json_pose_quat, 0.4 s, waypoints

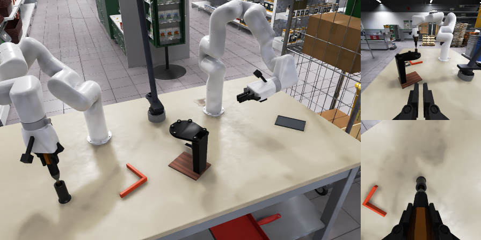R 421 -513 214, 0 1 -100, -45 -89 -1, 30. L 354 319 242, -1 -98 -18, -100 0 0, 8. Camera 1282 -328 856, -78 29 -55, 36 93 -3
{"right": {"position": [0.421, -0.513, 0.214], "rotation": [0.003, -0.973, 0.233, -0.001], "gripper": 0.030}, "left": {"position": [0.354, 0.319, 0.242], "rotation": [0.454, 0.543, -0.544, 0.450], "gripper": 0.008}}

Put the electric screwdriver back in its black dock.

{"right": {"position": [0.421, -0.512, 0.181], "rotation": [0.003, -0.973, 0.232, -0.002], "gripper": 0.020}, "left": {"gripper": 0.009}}
